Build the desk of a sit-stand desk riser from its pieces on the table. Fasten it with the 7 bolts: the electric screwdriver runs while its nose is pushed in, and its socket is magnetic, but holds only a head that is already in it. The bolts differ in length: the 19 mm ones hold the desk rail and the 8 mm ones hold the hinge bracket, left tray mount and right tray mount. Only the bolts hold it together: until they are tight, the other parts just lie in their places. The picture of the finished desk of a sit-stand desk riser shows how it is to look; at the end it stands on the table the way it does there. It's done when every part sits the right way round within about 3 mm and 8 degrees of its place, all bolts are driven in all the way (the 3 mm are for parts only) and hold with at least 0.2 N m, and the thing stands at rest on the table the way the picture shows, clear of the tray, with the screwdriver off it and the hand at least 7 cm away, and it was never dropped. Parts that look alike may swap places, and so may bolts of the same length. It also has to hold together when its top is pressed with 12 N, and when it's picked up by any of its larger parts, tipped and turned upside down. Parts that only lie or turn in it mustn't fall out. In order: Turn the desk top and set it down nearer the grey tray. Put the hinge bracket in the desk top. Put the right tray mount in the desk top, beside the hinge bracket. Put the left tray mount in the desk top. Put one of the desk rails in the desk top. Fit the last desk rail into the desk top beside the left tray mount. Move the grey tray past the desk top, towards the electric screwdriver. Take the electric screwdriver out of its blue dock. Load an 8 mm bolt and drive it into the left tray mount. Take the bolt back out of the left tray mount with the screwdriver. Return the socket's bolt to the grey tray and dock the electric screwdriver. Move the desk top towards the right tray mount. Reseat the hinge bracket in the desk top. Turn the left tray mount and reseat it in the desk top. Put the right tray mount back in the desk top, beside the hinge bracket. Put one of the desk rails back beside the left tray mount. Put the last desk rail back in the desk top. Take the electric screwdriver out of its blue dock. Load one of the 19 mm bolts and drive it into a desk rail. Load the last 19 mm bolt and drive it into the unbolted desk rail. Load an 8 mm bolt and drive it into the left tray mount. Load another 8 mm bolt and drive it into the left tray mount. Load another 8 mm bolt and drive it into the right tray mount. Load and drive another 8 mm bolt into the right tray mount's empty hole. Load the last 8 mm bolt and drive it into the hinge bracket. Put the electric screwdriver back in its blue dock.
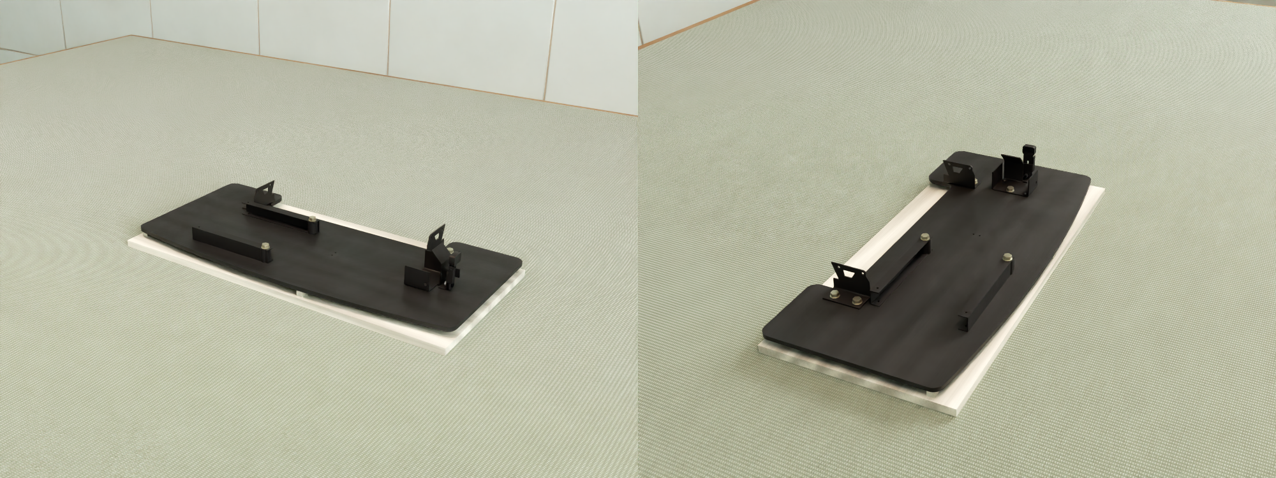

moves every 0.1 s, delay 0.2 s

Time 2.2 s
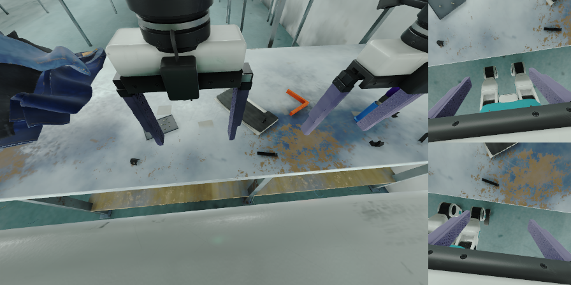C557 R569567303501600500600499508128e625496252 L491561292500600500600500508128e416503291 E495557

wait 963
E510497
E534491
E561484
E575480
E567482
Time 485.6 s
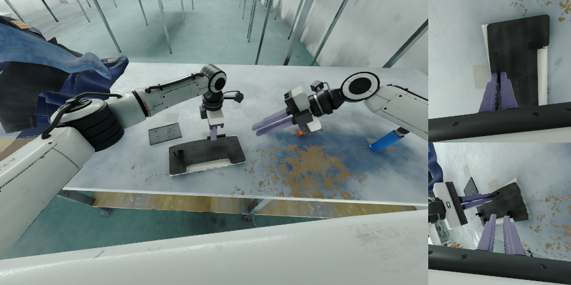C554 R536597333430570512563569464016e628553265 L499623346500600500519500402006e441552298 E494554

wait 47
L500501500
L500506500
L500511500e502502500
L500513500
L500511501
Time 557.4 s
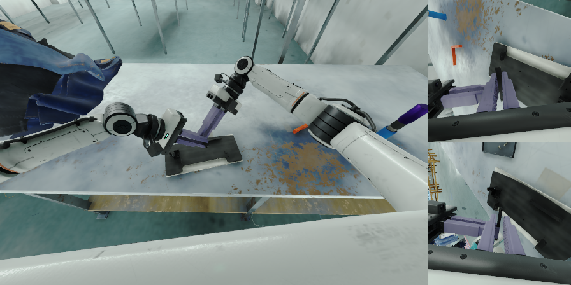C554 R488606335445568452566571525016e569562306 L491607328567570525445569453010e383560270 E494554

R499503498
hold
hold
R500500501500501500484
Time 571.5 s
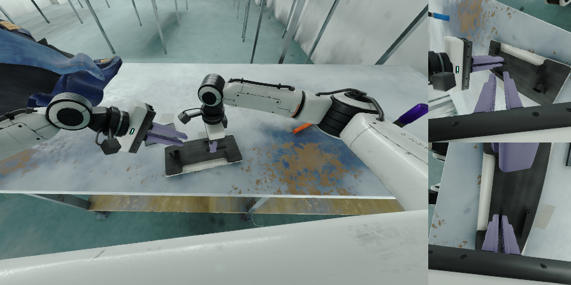C554 R498621330499600500478499598006e570556308 L474597323567570525446569453016e372552257 E494554

R500513501498500501500
R500513500
R499510499
R500507500
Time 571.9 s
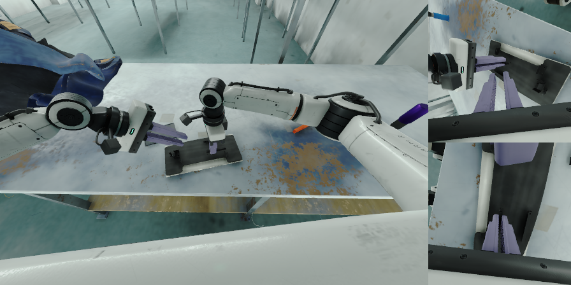C554 R498625330498600499478501598006e570557307 L474597323567570525446569453016e372552257 E494554

R500504500
R500503500
R500502500
R500502500
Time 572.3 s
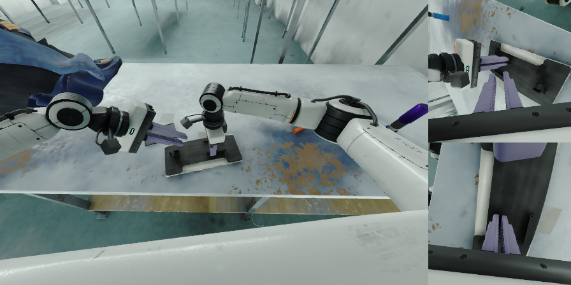C554 R498628330498600499478501598006e570559307 L474597323567570525446569453016e372552257 E494554

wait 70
R500502500500500501514
R500502500500500501509
hold
hold
hold
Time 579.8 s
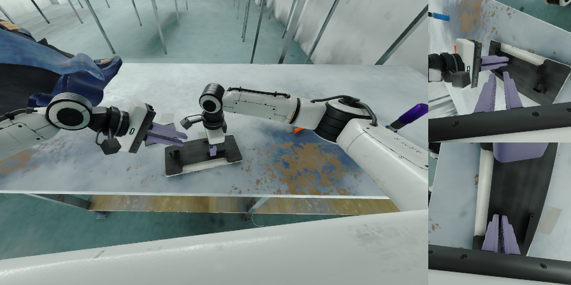C554 R498628330499600499478501598006e570559307 L474597323567570525446569453016e372552257 E494554

hold
hold
R500497500
R500493500
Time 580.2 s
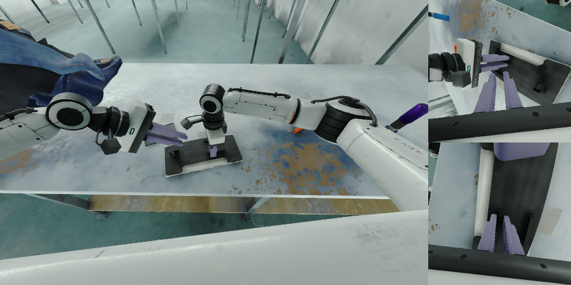C554 R498628330498600499478501598015e570559307 L474597323567570525446569453016e372552257 E494554

R500489501e501491502
R501486501
R501478501
R500472501
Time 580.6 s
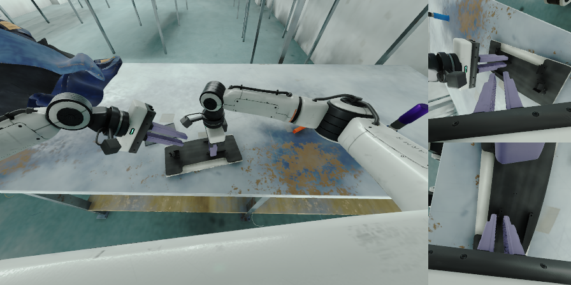C554 R498626330498600499478500598015e571558307 L474597323567570525446569453016e372553257 E494554

R500474500
R500480500
R500489500
hold
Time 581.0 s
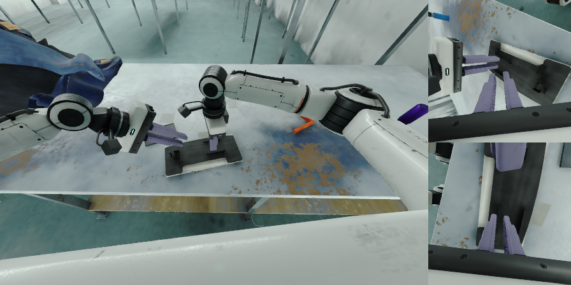C554 R498617331498600499479500598015e571553309 L474597323567570525446569453016e372553257 E494554

hold
hold
hold
hold
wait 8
